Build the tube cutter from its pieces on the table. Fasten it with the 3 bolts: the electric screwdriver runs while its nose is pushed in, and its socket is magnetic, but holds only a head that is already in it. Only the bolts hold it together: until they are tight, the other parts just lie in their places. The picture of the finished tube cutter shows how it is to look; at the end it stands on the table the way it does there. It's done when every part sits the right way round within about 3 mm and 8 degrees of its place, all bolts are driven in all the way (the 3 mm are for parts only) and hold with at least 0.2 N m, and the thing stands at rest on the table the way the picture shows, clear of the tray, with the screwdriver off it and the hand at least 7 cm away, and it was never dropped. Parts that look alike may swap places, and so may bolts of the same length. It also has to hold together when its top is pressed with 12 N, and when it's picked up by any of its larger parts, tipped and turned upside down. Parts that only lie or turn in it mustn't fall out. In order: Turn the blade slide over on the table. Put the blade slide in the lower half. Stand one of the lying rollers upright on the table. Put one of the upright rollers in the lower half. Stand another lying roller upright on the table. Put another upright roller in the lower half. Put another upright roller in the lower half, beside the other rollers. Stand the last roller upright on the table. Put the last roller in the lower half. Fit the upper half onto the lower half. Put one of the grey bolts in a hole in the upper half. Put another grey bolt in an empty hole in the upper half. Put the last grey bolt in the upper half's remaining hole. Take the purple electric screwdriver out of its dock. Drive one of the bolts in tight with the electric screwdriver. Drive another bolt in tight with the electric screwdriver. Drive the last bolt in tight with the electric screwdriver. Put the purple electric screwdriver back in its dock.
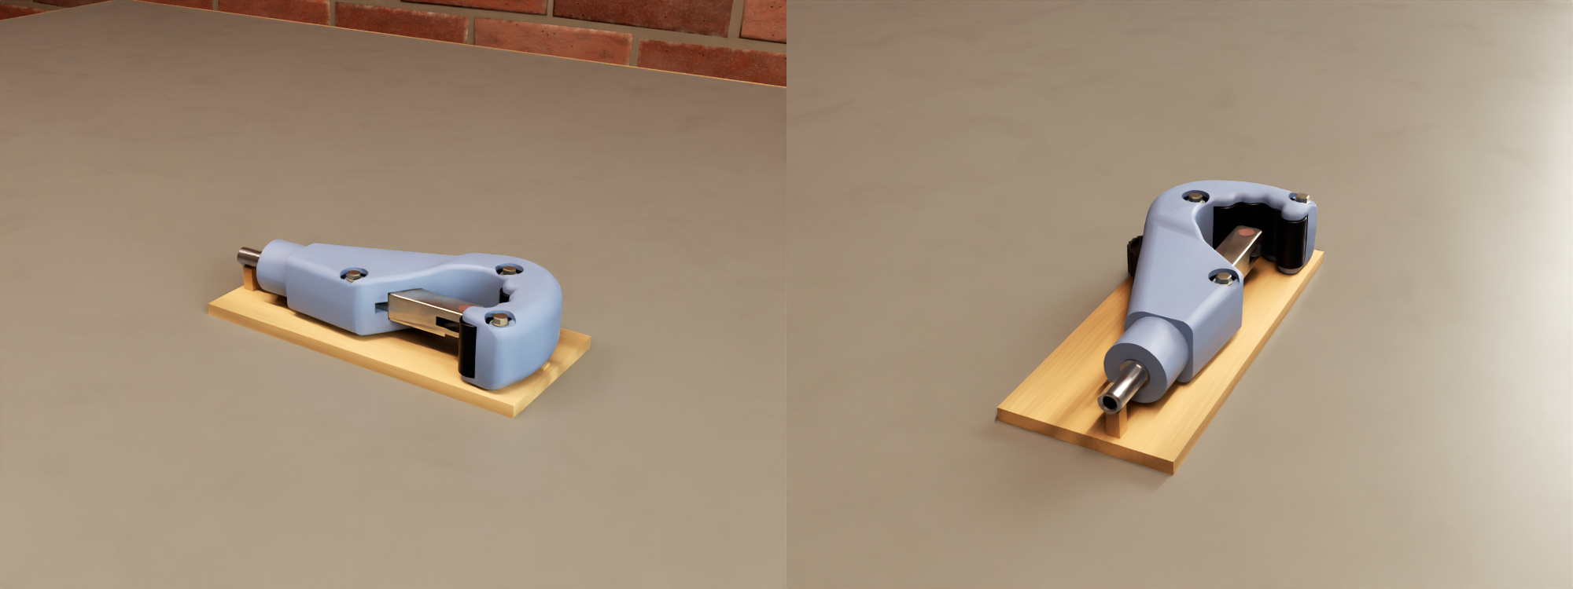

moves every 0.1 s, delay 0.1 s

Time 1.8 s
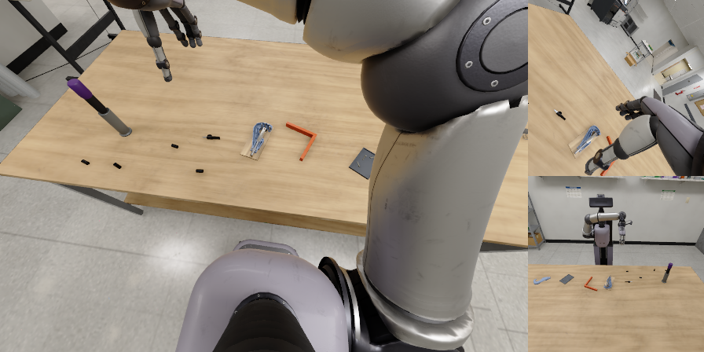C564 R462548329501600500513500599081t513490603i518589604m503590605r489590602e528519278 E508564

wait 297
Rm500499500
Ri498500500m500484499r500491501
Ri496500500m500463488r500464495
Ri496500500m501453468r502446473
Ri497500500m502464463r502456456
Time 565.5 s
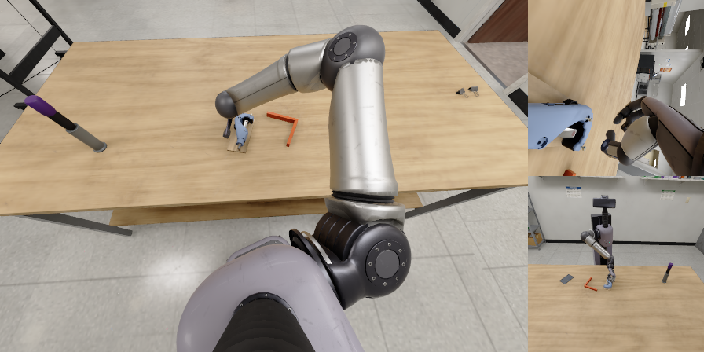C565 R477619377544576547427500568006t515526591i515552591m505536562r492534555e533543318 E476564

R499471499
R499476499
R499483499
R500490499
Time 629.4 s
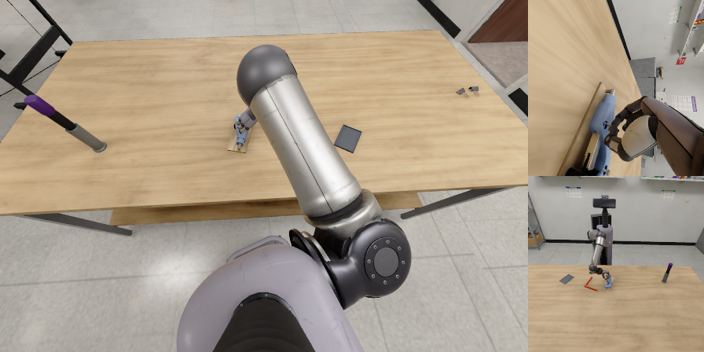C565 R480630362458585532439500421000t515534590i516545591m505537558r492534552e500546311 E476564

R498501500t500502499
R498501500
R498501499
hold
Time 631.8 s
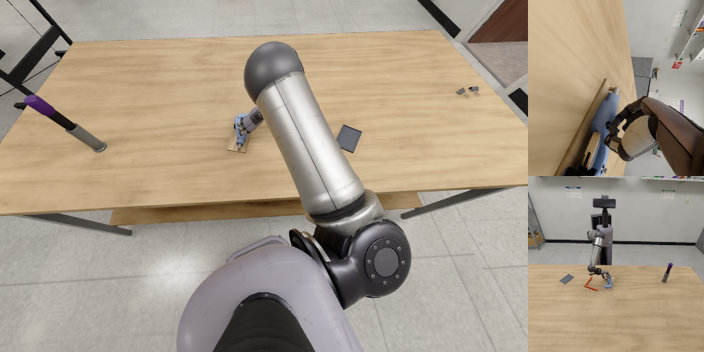C565 R479631362445572542439500421000t515534590i516545591m505537558r492534552e504545312 E476564

R501499498508500510500
R502500499508500510500
R502500499507500509500
R503500499507500508500
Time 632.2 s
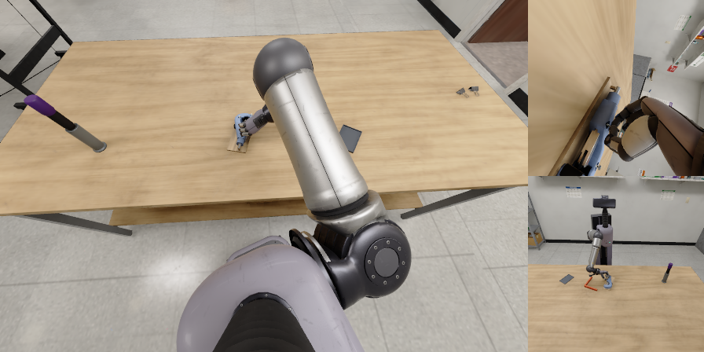C565 R479630362437561548439500421000t515534590i516545591m505537558r492534552e507546314 E476564

R502500499506500508500
R500500498506500508500
R499500497505500507500
R500501497506500506500
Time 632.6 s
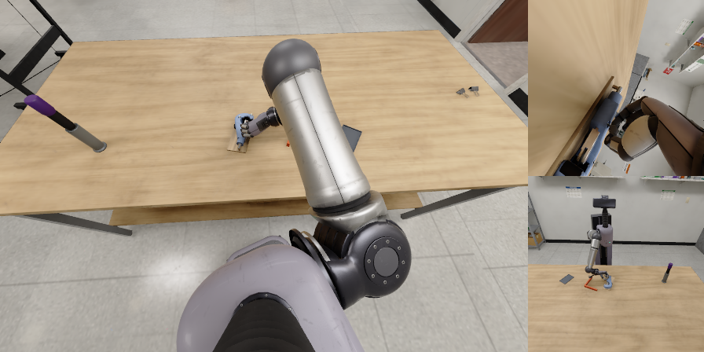C565 R480630362431549553439500421000t515534590i516545591m505537558r492534552e510547316 E476564

R501501497505500506500
R501501498505500506500
R501500499504500505500
R501500499503500504500
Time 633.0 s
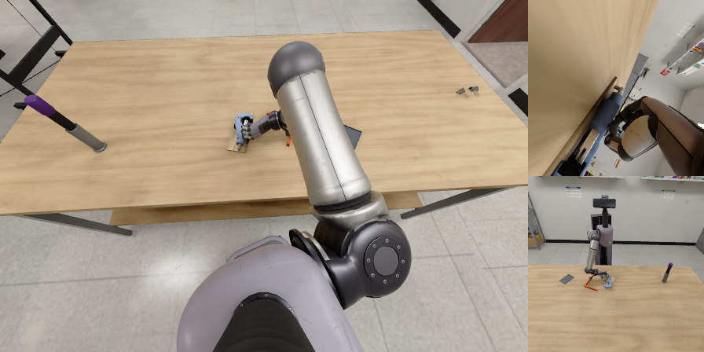C565 R480630361428542555439500421000t515534590i516545591m505537558r492534552e512548317 E476564

R500500499503499504500
R499501499502499504500
R499502499501499504500
hold
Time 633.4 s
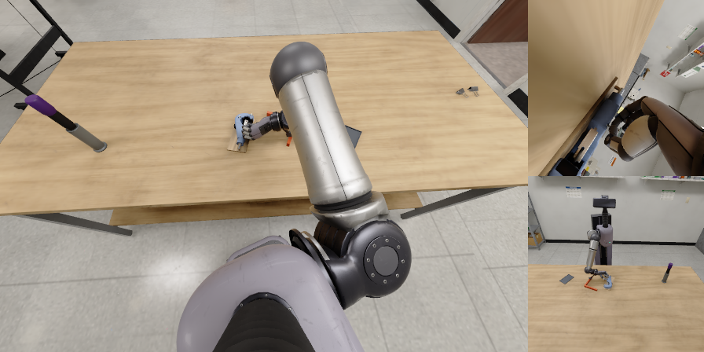C564 R481630362428540557439502421000t515534590i516545591m505537558r492534552e512548318 E476564

hold
hold
hold
hold
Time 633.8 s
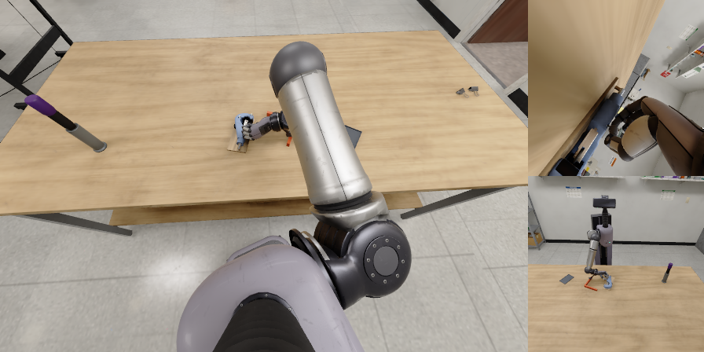C564 R480630361428540557439502421000t515534590i516545591m505537558r492534552e512548317 E476564

hold
hold
Rt500501500i500499500
Rt500499500i500500501
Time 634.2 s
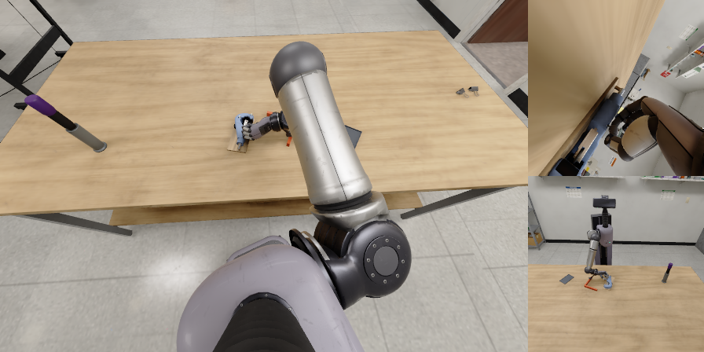C564 R480630361428540557439502421000t515534590i516545591m505537558r492534552e512548317 E476564

Rt500498500i500502500
Rt500497500i500503500
Rm500500501r500500501
Rm500500502r500500502
